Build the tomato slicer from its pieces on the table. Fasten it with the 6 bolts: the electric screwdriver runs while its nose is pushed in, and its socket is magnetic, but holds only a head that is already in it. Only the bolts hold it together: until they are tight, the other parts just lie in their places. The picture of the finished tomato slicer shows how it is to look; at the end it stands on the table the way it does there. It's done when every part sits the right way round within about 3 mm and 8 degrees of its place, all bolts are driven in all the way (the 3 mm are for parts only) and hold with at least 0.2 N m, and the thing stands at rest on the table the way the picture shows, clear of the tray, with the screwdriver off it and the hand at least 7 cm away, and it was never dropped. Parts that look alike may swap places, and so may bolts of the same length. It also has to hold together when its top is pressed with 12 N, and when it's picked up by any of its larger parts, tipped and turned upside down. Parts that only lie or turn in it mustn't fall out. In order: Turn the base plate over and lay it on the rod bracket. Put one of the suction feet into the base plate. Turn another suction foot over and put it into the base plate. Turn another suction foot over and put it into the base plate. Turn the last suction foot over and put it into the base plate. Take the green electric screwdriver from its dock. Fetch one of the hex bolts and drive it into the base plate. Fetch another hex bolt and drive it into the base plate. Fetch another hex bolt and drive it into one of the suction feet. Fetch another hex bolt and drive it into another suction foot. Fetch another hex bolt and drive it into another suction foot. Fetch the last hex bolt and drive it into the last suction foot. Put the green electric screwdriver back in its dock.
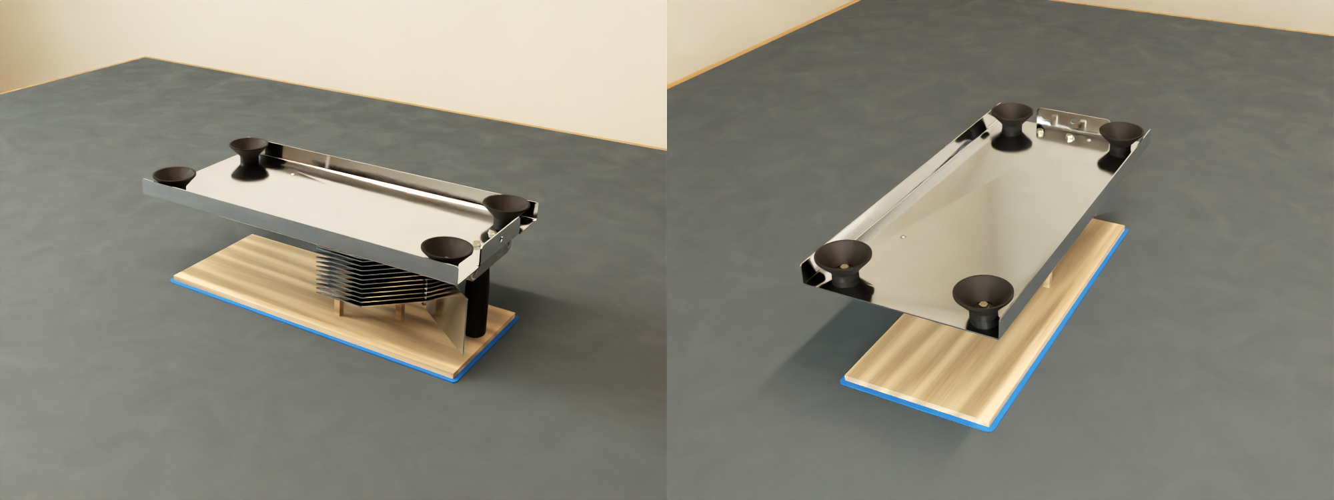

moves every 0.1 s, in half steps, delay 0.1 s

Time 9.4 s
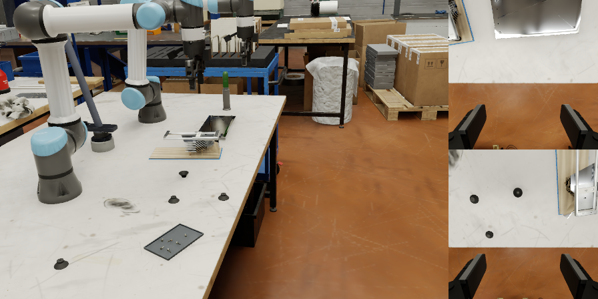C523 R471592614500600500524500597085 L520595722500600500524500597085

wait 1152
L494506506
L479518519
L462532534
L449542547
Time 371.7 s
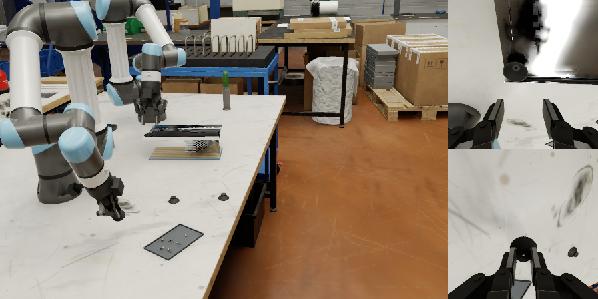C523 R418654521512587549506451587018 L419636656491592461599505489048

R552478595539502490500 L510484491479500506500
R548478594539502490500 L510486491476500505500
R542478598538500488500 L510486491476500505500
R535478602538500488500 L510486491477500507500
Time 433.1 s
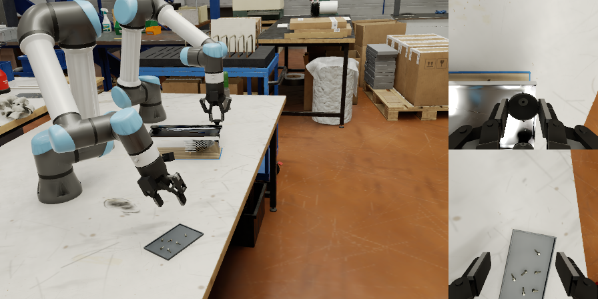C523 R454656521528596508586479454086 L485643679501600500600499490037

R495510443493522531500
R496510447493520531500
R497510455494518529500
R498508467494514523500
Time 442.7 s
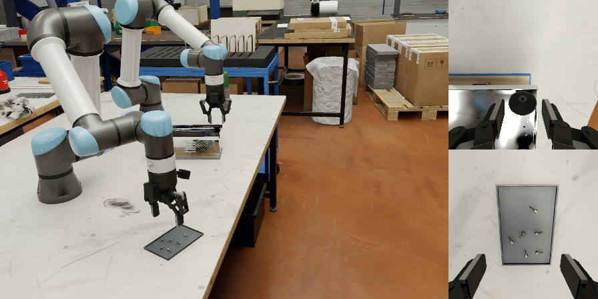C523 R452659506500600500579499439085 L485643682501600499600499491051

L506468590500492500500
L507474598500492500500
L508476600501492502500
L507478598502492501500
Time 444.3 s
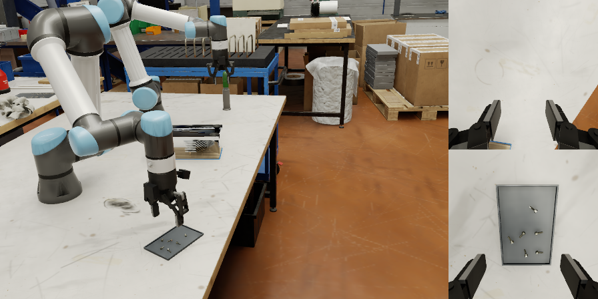C523 R452659506500600500579499439085 L491623768501600499599499514060

L507480600502494501497
L509482600502494501500
L509484600502492501500
L506482601502492501500
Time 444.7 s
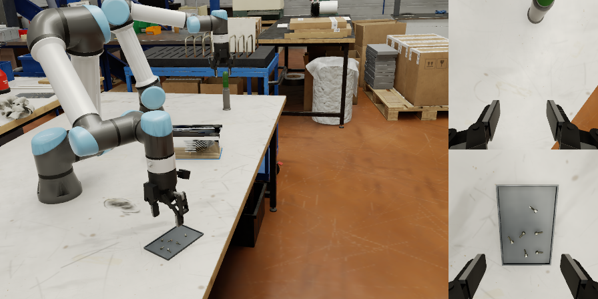C523 R452659506500600500579499439085 L493620787501600499598499518057

L505484599502492499500
L507482600502492499500
L507482600502492501503
L505486593501492502500
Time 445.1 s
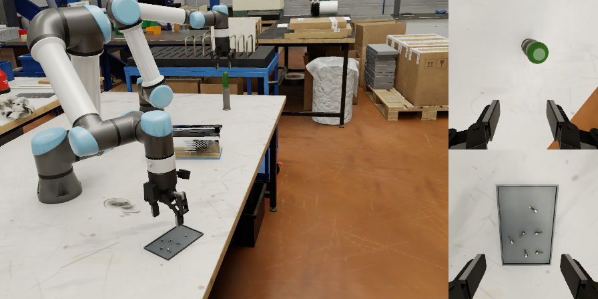C523 R452659506500600500579499439085 L494615811501600500597499525058

L505500572
L505520543502498499500
L504526520
hold
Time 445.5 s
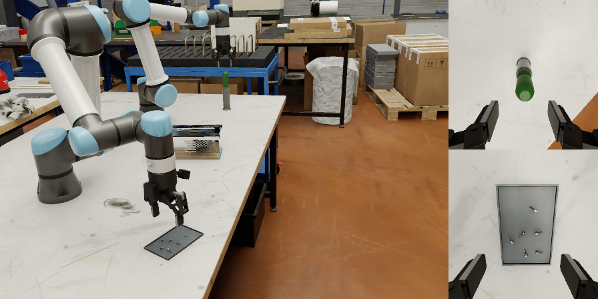C523 R452659506500600500579499439085 L495618822501600500596499527060

hold
hold
hold
hold
hold
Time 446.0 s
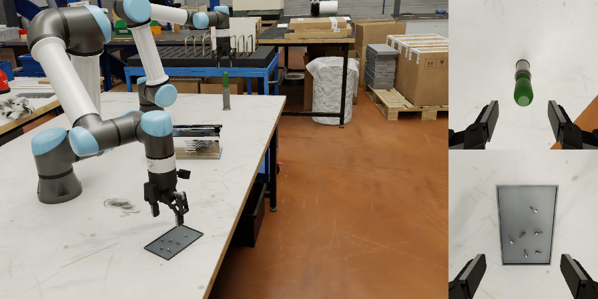C523 R452659506500600500579499439085 L495618822501600500596499527060

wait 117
R502500499500496500500 L501514498500500500488
R503502497500486500500 L503538495
R505504496500476500490 L503556497500500500487
R506504498500470500500 L501560498
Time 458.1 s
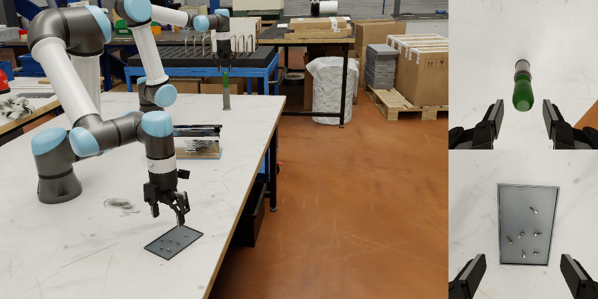C523 R453659506500600500585500447085 L495625822501600500596499527044

R508504498500466500483 L499556498
R507504496500464500500 L500550500
R507506496500462500494 L500536500
R506506498500462500500 L500516500
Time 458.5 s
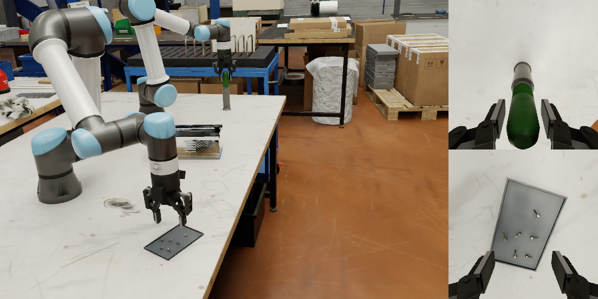C523 R454660505500600500595500468063 L495635821501600500596499527044

R506504498500464500493 L500502500500500500503
R507504496500464500500 L500500500500500500503
R507504496500464500494 L500500500500500500497
R505506496500462500500
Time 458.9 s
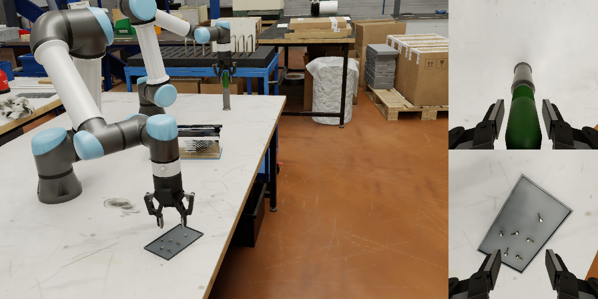C523 R456661504500600500600500499048 L495636821501600500596499527044

R507504496500462500494
R508506498500464500500
R508504498500464500493
R505504496500464500500
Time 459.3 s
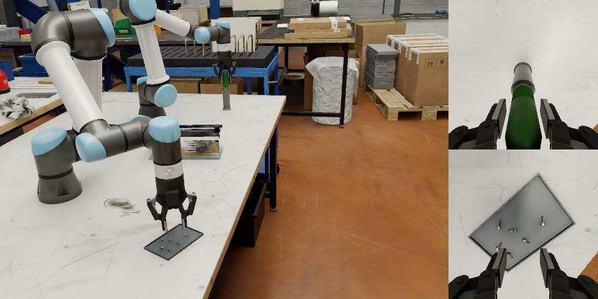C523 R458662504500600500596500527034 L495636821501600500596499527042

R505504496500464500494
R507504496500462500500
R507504496500462500494
R505504496500464500500
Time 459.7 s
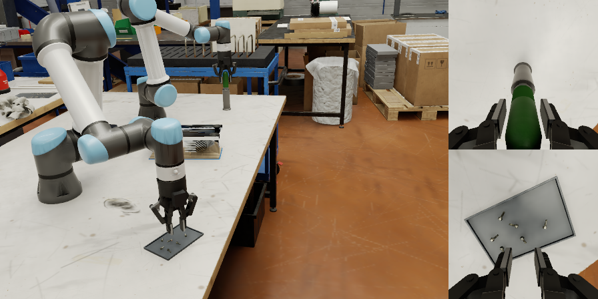C523 R459663503500600500585500553022 L495636821501600500596499527042

R506504498500464500493
R508504498499464498500
R507506496499464498495
R505508496500468500500
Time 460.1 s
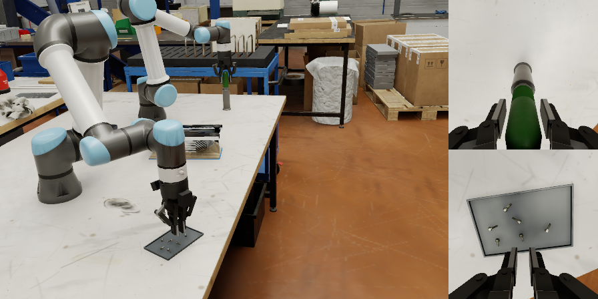C523 R460664502500600500569500572009 L495636821501600500596499527042

R503516497500474500500
R501530498500484500500
R499530498
R500516500
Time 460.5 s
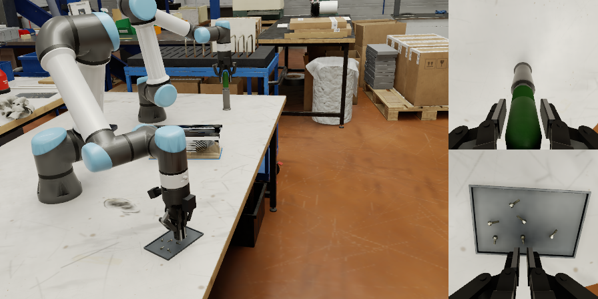C523 R461669502500600500557500582009 L495636821501600500596499527042

hold
hold
hold
L500500500500500500460
L500500500500500500460
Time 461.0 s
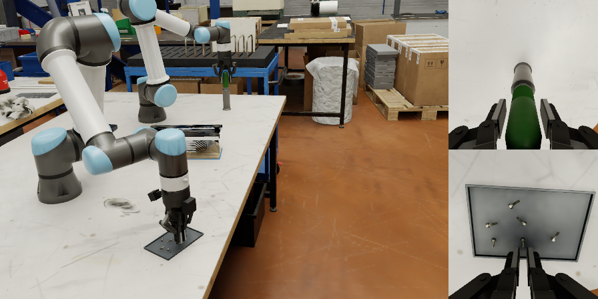C523 R461670502500600500557500582009 L495636821501600500596499527039

L500500500500500500460
hold
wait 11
R500504500500494500500
R500512500500484500500
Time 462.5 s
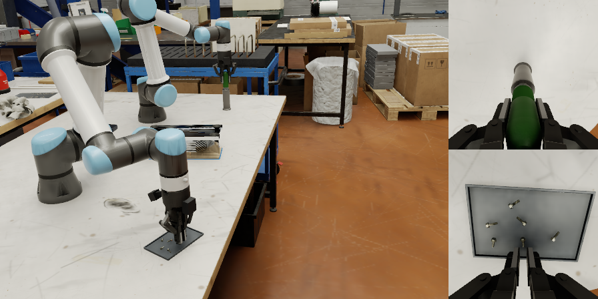C523 R461670502500600500555500583009 L495636821501600500596499527030

R500516500500484500500
R500512500
R500506500
R500504500
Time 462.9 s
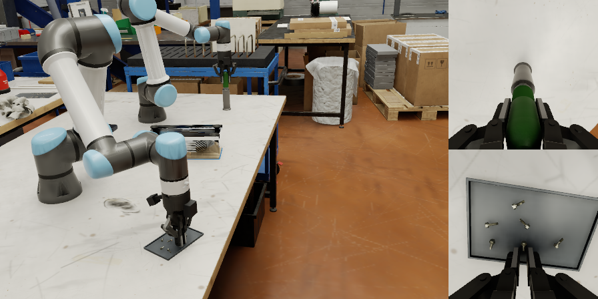C523 R461672502500600500549500587009 L495636821501600500596499527030

R501504502
R501506502
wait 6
R500502500
hold
hold
hold
hold
hold
R502500499
R500498500
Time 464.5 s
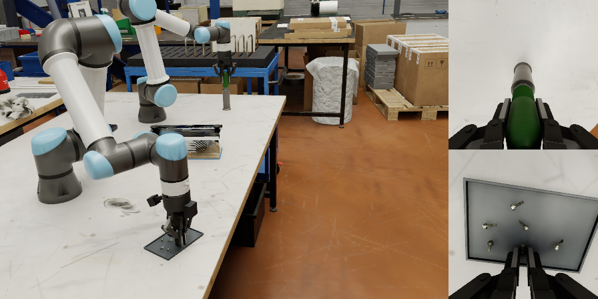C523 R461673502500600500549500587009 L495636821501600500596499527030

R500498500
hold
R499502498
hold
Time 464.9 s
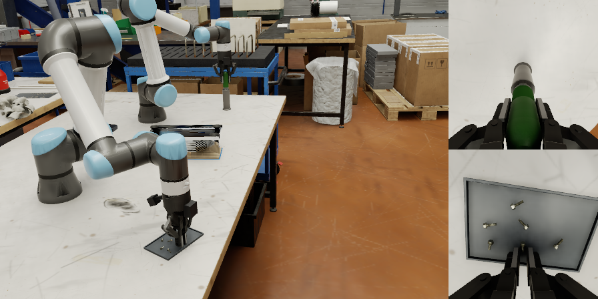C523 R461673502500600500549500587009 L495636821501600500596499527030

hold
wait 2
R500500500500500500495
hold
hold
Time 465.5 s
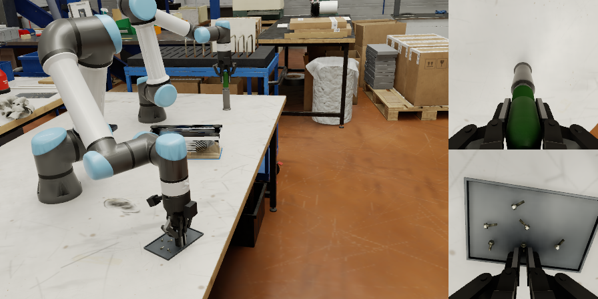C523 R461673502500600500549500587002 L495636821501600500596499527030

hold
hold
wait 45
R501490504 L500484500
R503474510501502502500 L501460502
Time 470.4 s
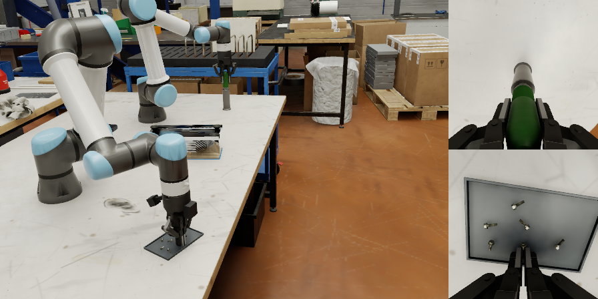C523 R461673502500600500549500587002 L495636821501600500596499527030

R506466521501504502500 L502438501
R507470531502506501500 L504428499
R510478545505508503500 L503418497
R512480555506510505500 L501410498
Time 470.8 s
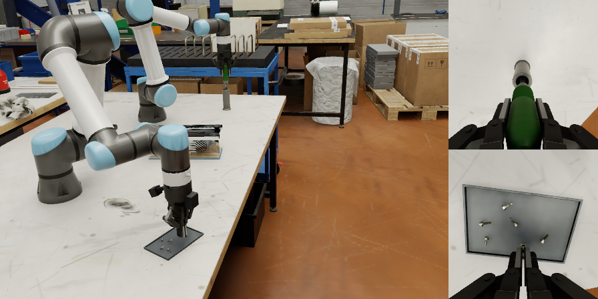C523 R462666507499600501553499585002 L496623821501600500596499527030

R513484563506512506500 L499410490498498501500
R514486567508512506500 L495410476494498500500
R514488567507512504500 L491430450489498499500
R514488567507512504500 L488456418483494499500
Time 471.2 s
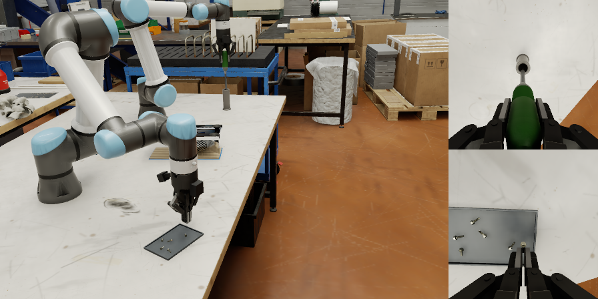C523 R465663521496600506560498580002 L495604817502600498596499528030

R515488569508512506500 L484474400479494500500
R517486568506512506500 L485478396477494499500
R516488566506512505500 L487482395474494497500
R515488564507514504500 L486484393474494497500
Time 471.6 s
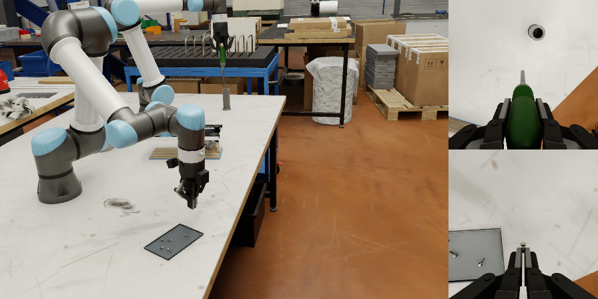C523 R468661534493599510566497575002 L492598799503599485595502532030

R515488564508514506500 L486490391475494499500
R515486564507512504500 L486496393477492499500
R516486566507512504500 L489500395474492497500
R518486566507512504500 L489500395474494497500
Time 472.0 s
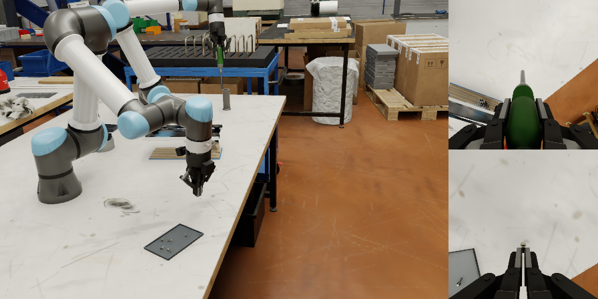C523 R472658550491598516574496567002 L489597773506594467593507536030

R518486566507512504500 L489506395474494497500
R515488564507512504500 L489508397476494497500
R513488565508514506500 L491510394476492497500
R513486563508514506500 L488514393476492497500
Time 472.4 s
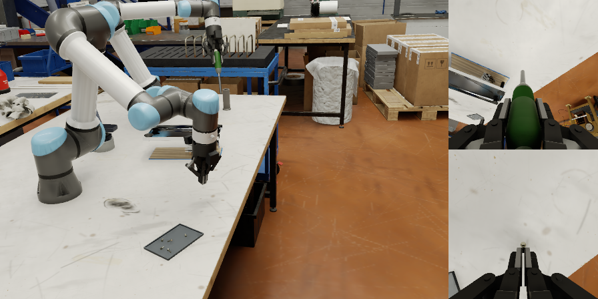C523 R475655565489597522580496559002 L487598750509587452591512539030

R513486565507512504500 L486516393474494497500
R514488567507512504500 L484516398474494497500
R512488567507512504500 L482516401476492497500
R512488567506512505500 L484516398476492497500
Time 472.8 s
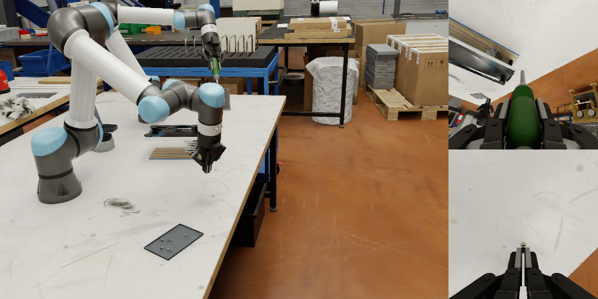C523 R478652579488595528586496551002 L484602728512578438589518541030

R513488565507514504500 L486518398476494497500
R515488564507514504500 L485524396474494497500
R516488566507512504500 L486528400474492497500
R514488567508512506500 L487532404476492497500
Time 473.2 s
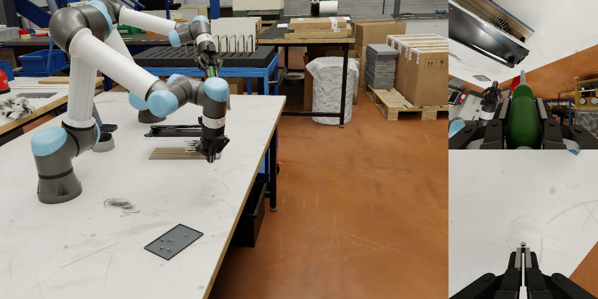C523 R481649594488594533591497542002 L481606706517567428588524542030

R515488569508512506500 L488538405476494497500
R517486568507512504500 L489542409476494497500
R513486563507512504500 L487544410476496497500
R510486553505510503500 L487544410476496497500
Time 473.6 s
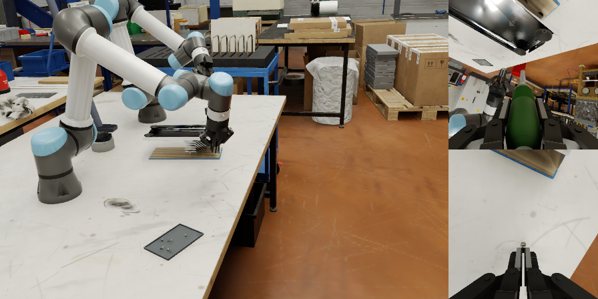C523 R485646609487591539594499534002 L478614685522555419586528543030

R506486546505508503500 L487544416479496498500
R503486539505506503500 L491536430483498499500
R502488533502504501500 L497530442487498500500
R497490526 L503522455
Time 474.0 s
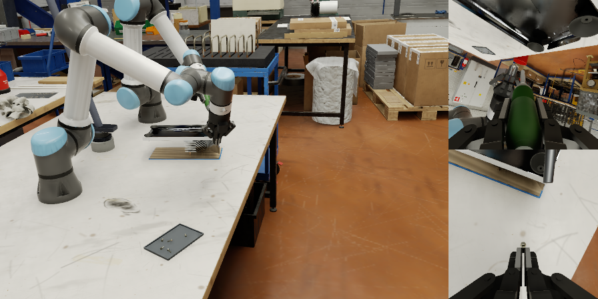C523 R486643618487590542596500528002 L477623668525544414585533541030

R497494518502502499500 L502512472
L501504489
hold
hold
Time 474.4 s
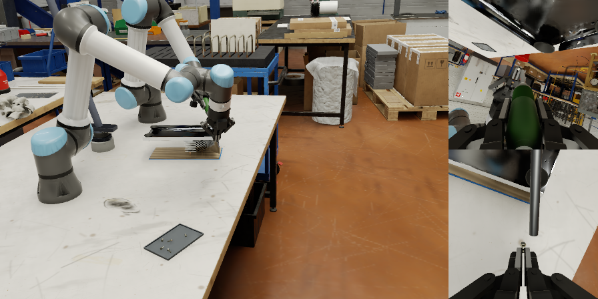C523 R485642621488590542596500527002 L477625663525543413585533541030

hold
L500500500498500501500
hold
hold
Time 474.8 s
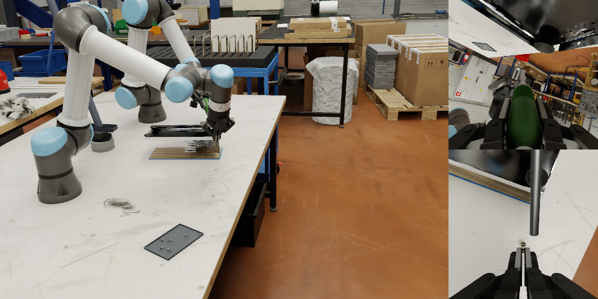C523 R485642621488590543596500527002 L477625663525542413585534541030

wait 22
R503498503502500501500
R509496508504500501500
R514496510504500501500
R512496513505500503500
